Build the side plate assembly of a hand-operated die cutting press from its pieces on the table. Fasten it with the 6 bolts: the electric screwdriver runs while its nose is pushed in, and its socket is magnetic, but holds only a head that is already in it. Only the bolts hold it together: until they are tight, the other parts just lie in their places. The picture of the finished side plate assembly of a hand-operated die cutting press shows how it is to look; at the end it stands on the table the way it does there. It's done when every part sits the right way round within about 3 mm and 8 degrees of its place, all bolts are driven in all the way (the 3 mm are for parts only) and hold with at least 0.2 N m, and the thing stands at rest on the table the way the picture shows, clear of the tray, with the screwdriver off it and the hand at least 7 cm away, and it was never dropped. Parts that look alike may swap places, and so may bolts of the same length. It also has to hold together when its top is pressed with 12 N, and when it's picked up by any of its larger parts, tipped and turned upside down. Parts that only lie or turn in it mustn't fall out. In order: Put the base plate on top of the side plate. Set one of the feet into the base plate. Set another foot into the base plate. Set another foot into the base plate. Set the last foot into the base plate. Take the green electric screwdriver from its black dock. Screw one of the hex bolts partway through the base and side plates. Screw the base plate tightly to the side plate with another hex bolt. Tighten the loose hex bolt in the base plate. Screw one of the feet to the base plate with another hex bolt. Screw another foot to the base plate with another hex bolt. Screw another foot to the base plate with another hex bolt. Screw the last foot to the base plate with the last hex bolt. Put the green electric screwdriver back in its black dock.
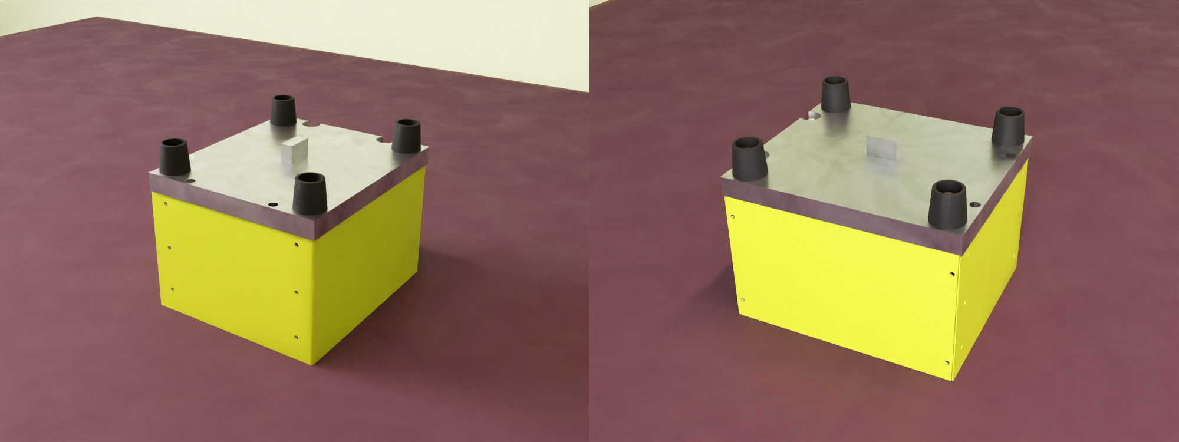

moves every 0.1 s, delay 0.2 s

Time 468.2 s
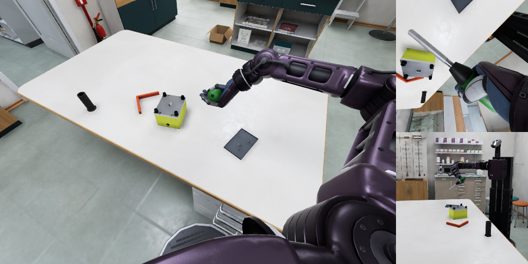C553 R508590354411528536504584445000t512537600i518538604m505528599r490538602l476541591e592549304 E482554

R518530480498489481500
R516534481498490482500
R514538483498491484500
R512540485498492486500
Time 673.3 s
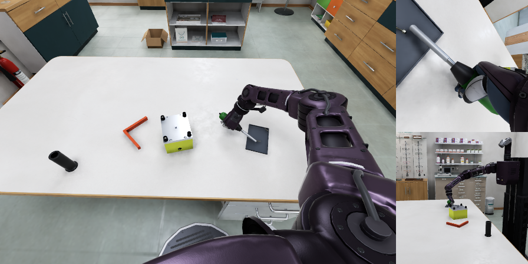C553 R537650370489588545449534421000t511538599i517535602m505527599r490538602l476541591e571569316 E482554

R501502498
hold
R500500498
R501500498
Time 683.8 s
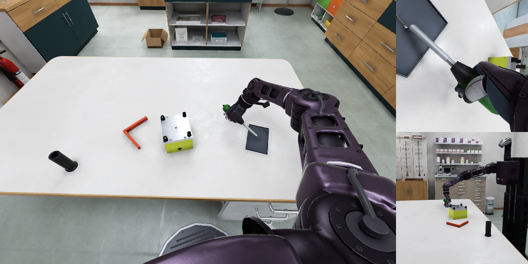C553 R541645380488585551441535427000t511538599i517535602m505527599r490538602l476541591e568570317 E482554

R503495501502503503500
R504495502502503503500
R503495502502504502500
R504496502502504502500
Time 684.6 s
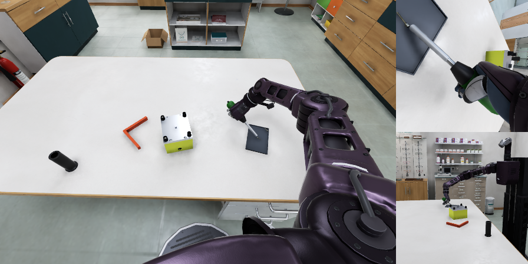C553 R544644382487582556433534435000t511538599i517535602m505527599r490538602l476541591e572570315 E482554

R503497501501503502500
R502499500501502501500
R501501499
R500502498
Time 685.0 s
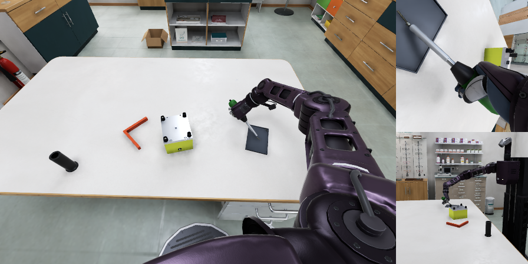C553 R545643384487581558429533438000t511538599i517535602m505527599r490538602l476541591e573571314 E482554

R500503497
R500502497
R501500497
hold
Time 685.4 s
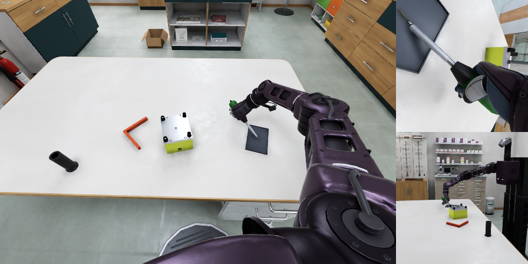C553 R546645383487580558429533438000t511538599i517535602m505527599r490538602l476541591e573572314 E482554

R501498497
hold
hold
hold
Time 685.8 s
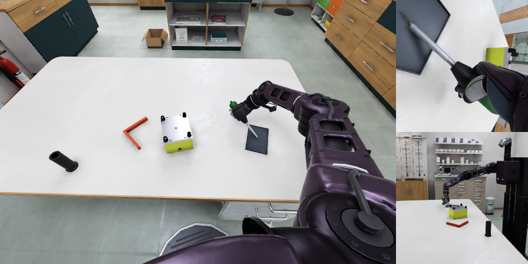C553 R546645383488580558429533439000t511538599i517535602m505527599r490538602l476541591e573572314 E482554

hold
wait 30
R500498498500501501500
R501498498
R502498497
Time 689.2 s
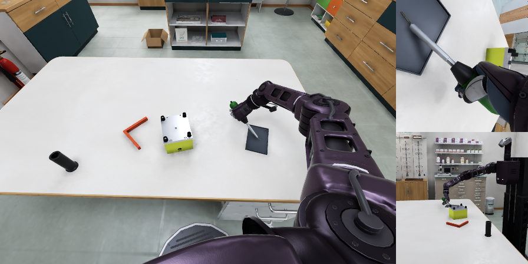C553 R546645383487580558428533439000t511538599i517535602m505527599r490538602l476541591e573572314 E482554

R503498496
R503498496
R503498495
R502498495
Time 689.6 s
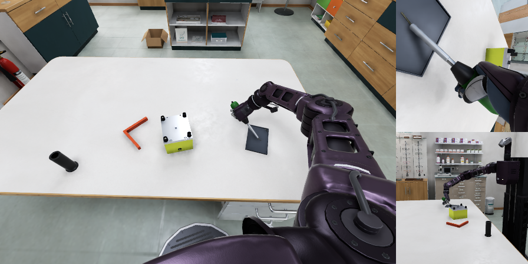C553 R548645382487580558428533439000t511538599i517535602m505527599r490538602l476541591e575572313 E482554

R502498495
R503498496
R503498496
R502498496i497475480
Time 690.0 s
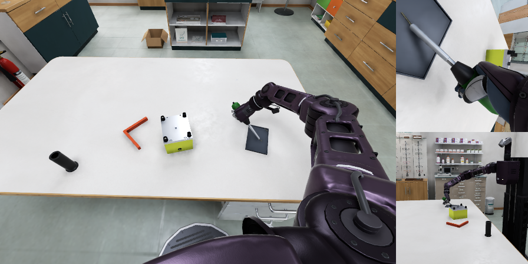C553 R549645381487580558428533439000t511538599i517535602m505527599r490538602l476541591e577571312 E482554

R501497497
R500496498
R498494500
R496493502
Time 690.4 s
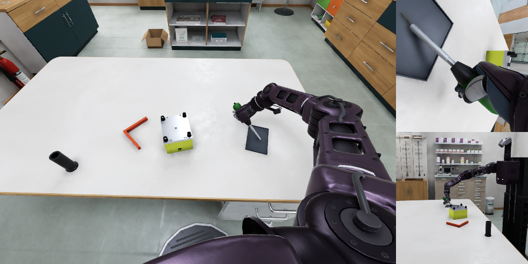C553 R549645380487580558428533439000t511538599i517535602m505527599r490538602l476541591e578571311 E482554

R494492503
R494492503
R495493502
R497494500
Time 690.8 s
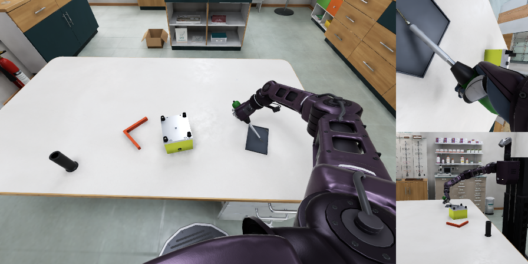C553 R548643382487580558428533439000t511538599i517535602m505527599r490538602l476541591e577570312 E482554

R498496499
hold
hold
hold
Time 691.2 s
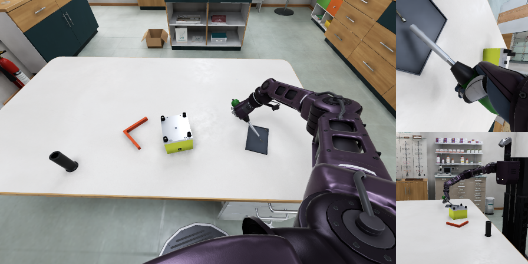C553 R547642382487580558428533439000t511538599i517535602m505527599r490538602l476541591e576570313 E482554

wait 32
R499497498
R500493498
R500490498
R500487498
R500486499
R499485499
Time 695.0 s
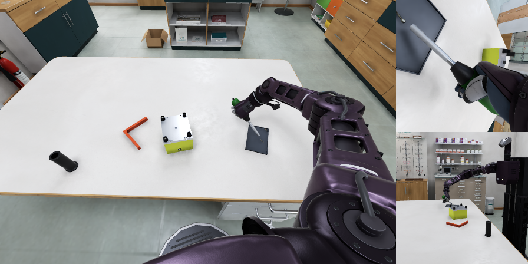C553 R547639382487580558428533439000t511538599i517535602m505527599r490538602l476541591e578568312 E482554

R498486499
R499487499
R500489499
R500493498
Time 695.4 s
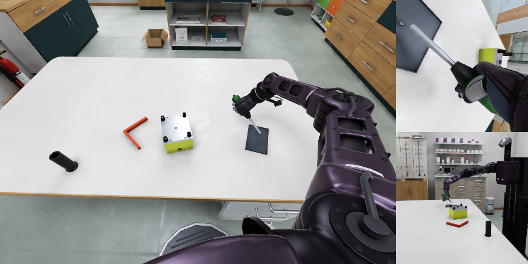C553 R547635382487580558428533439000t511538599i517535602m505527599r490538602l476541591e579565312 E482554

Re501496501
hold
hold
hold
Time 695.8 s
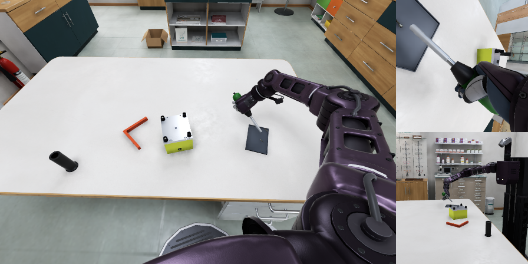C553 R547632382487580558428533439000t511538599i517535602m505527599r490538602l476541591e580564312 E482554

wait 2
R498499497500501499500
R497501495500502497500e504503497
R496502493501504495500e506507494
R497503492501507494500e507510492
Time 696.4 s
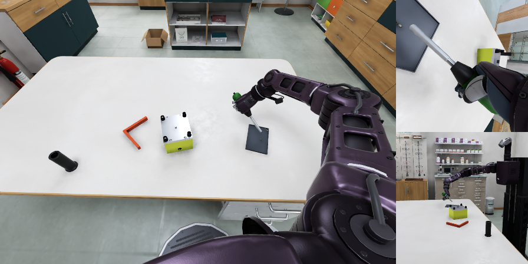C553 R547632382489580559427534440000t511538599i517535602m505527599r490538602l476541591e581563311 E482554

R499503493501510492500e507511491
R502502495500514491500e506514492
R506499498500518490500e503515493
R511495502499522489500e500516495
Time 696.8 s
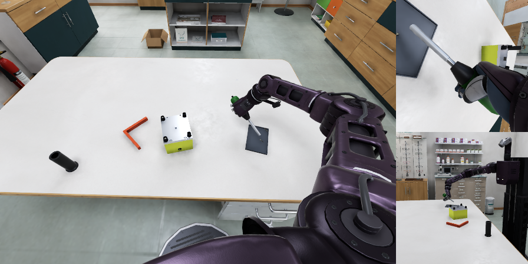C553 R547635380505580560424542450000t511538599i517535602m505527599r490538602l476541591e583568308 E482554

R514492505499524490500t509523487e496515498
R516491506498524491500e493514500
R516490505498521493500e492510501
R511492503498514495500
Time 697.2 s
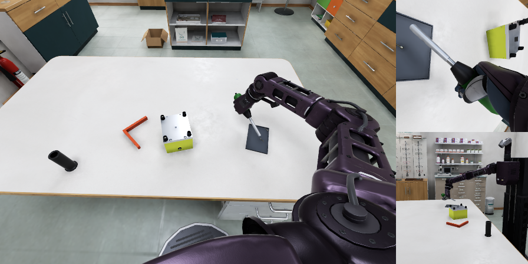C553 R554632381534578552418552475000t512538599i517535602m505527599r490538602l476541591e582574307 E482554

R506495501499508497500
hold
hold
hold
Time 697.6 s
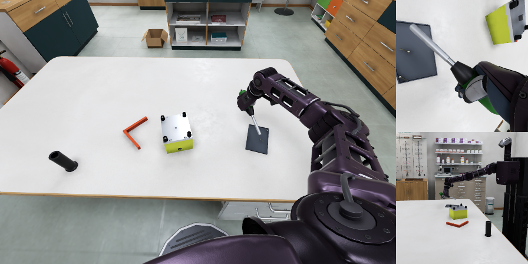C553 R558631382544577545418555485000t512538599i517535602m505527599r490538602l476541591e581575307 E482554

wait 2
R499500498
R499504498
R499508498
R499509498
R499509498
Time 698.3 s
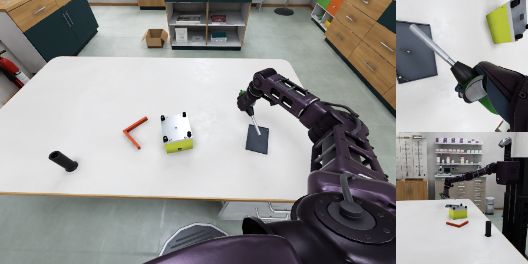C553 R557632382544577545418555485000t512538599i517535602m505527599r490538602l476541591e580576307 E482554

R498509497
R499509497500499500500
R499508497
R499505498
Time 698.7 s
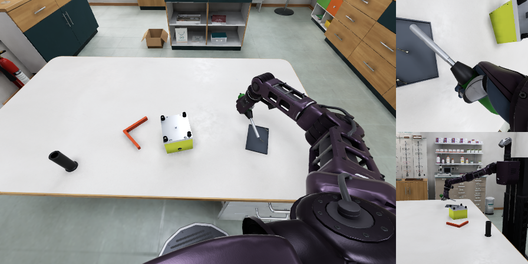C553 R557637382544577545418555485000t512538599i517535602m505527599r490538602l476541591e579578307 E482554

hold
hold
hold
hold
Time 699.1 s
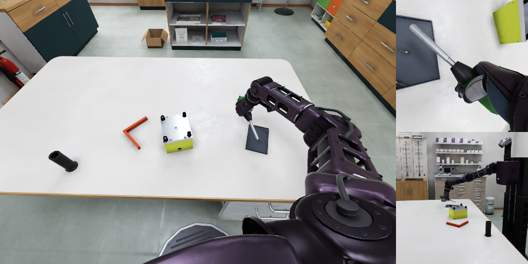C553 R557639382544577546418556484000t512538599i517535602m505527599r490538602l476541591e579579307 E482554

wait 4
B499498502
B494491509
B488481520
B482471531
B477462540
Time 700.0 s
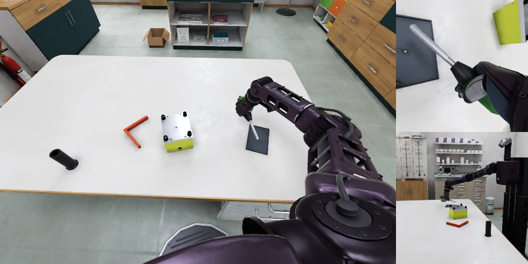C553 R558639381544577546419556484000t512538599i517535602m505527599r490538602l476541591e581579306 E482554

B473454548
B471448553
B469445556
B468445557
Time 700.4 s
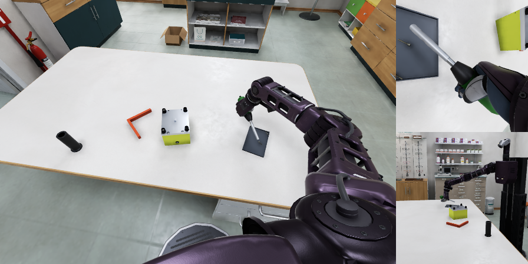C553 R558639382544577546418556484000t512538599i517535602m505527599r490538602l476541591e580579307 E482554

B468445557
B471450552
B474455546
B479463539
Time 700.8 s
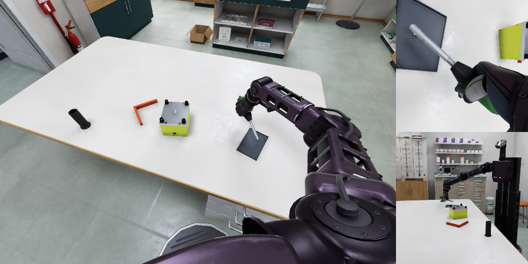C553 R557639382544577546418555484000t512538599i517535602m505527599r490538602l476541591e578579307 E482554

B483471531
B489482519
B495492508
hold
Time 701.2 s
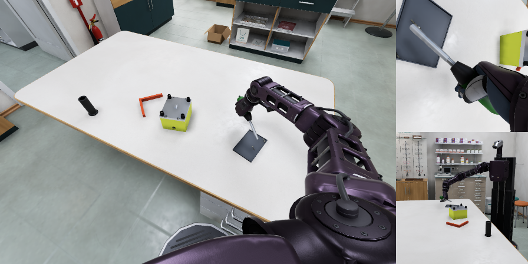C553 R556639382544577546418555484000t512538599i517535602m505527599r490538602l476541591e578579307 E482554

hold
hold
hold
hold
